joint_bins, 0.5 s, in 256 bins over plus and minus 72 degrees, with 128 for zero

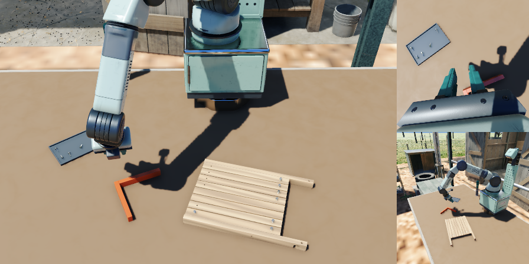R joints 33 61 7 85 -28 64 -19, 369 -313 93, -51 -9 -85, -17 99 0, 30. Camera 1209 -91 915, -74 0 -67, 1 100 0

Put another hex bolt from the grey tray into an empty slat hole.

135 155 115 87 128 168 117 81
